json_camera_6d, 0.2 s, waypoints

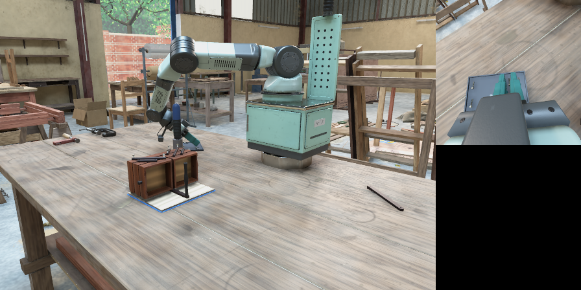R -99 -14 1439, 73 59 35, 25 25 -94, 12. Camera 389, -1 -97 -26
{"arm": {"position": [-0.099, -0.014, 1.439], "rotation": [0.640, -0.768, -0.037, 0.246, 0.250, -0.936], "gripper": 0.012}}

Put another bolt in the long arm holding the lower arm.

{"arm": {"position": [-0.099, -0.007, 1.441], "rotation": [0.622, -0.782, -0.039, 0.249, 0.244, -0.937], "gripper": 0.012}}
